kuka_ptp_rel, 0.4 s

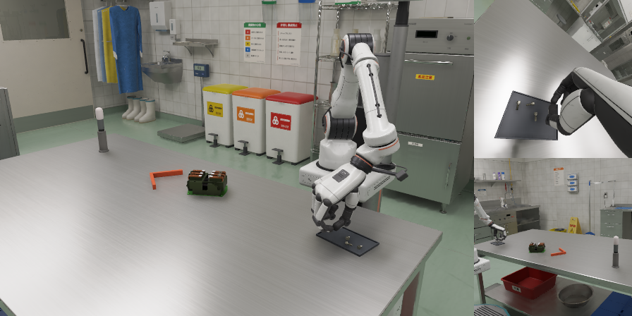R joints -38 23 104 -65 60 79, 590 261 27, -3 -10 -99, 89 -45 1, 0, tips 24 54 155, 26 78 157, 9 62 101, -14 58 90, -30 56 81. Torso joints 367. Base. Camera 1534 721 598, -72 -62 -33, -65 76 -1

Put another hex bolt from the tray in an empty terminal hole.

PTP_REL {A1 -0.55, A2 3.88, A3 -6.80, A4 1.20, A5 12.54, A6 3.89}
SET_little({little_x 0.0, little_y 0.0, little_z 1.2})
